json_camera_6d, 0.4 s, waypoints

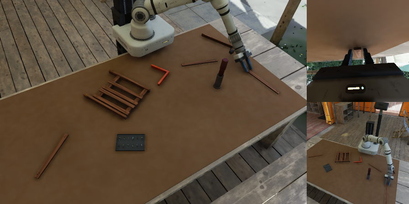R 622 -217 1546, 44 89 12, 81 -45 37, 33. Base. Camera 1849, 1 -62 -78
{"arm": {"position": [0.622, -0.217, 1.546], "rotation": [-0.388, 0.065, 0.919, 0.810, -0.452, 0.373], "gripper": 0.033}, "base": [0.000, 0.000, 0.000]}

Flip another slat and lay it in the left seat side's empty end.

{"arm": {"position": [0.622, -0.217, 1.546], "rotation": [-0.387, 0.065, 0.920, 0.810, -0.453, 0.373], "gripper": 0.015}, "base": [0.000, 0.000, 0.000]}
